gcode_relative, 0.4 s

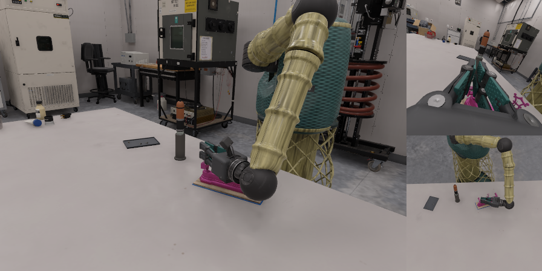R 643 -321 128, -71 -71 -2, -71 71 -2, 6. Camera 1378 -160 429, -92 -22 -32, -24 97 3

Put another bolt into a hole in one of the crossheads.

G91 G1 X-1.0 Y-0.4 Z-1.3 A0.0 B0.0 C0.0 S6.0
